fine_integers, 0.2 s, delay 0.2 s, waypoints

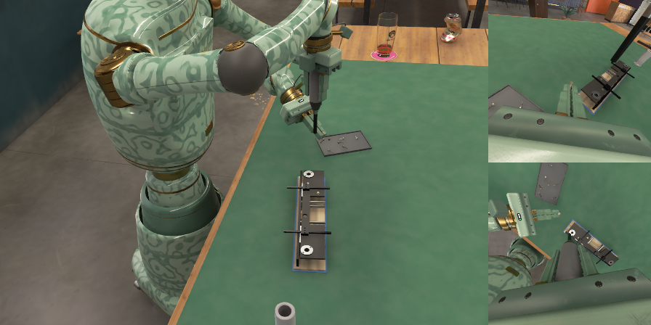R 470 -39 277, -1 -1 -100, 86 -50 0, 33. L 474 34 104, 68 -59 -44, -65 -76 1, 2. Base. Camera 616 -1026 856, -26 74 -62, 96 27 -9
47021,-3852,27681,27192,15647,-175,3263,47408,3448,10376,22390,-8131,13946,178,0,0,0

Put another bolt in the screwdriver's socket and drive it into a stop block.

47285,378,28081,27231,15632,-73,0,46355,1282,12176,18755,-6873,17481,0,28,28,2
